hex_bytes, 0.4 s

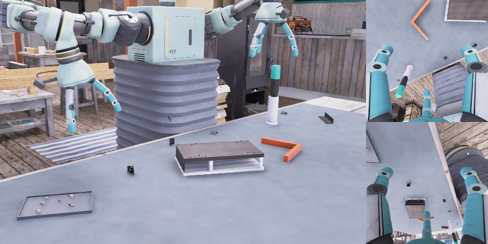R -253 242 944, 20 97 10, 23 -15 96, 142, tips 0 -82 147, 71 41 147, -71 41 147. L 273 86 1178, 0 100 1, -74 0 -68, 142, tips 0 82 147, 71 -41 147, -71 -41 147. Base. Camera 389, 0 26 96, 100 -1 0

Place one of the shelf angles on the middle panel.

5967709AF7D48A33AD000800800800800800800800800800800800800800800800000800800800800800800800800800800800800
